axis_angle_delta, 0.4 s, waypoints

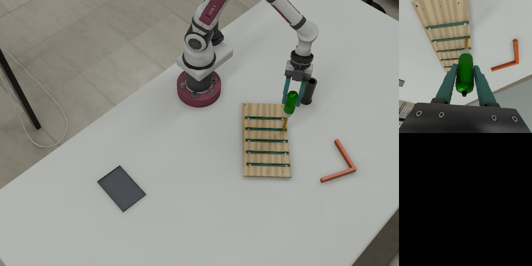R 353 79 184, 19 -29 -94, 86 52 1, 35. Camera 769 -769 1345, -39 39 -83, 71 71 0

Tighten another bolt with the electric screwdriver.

position: 0.0 -0.1 0.1; rotation: -0.18 0.90 -0.40 0.1; gripper: 0.0
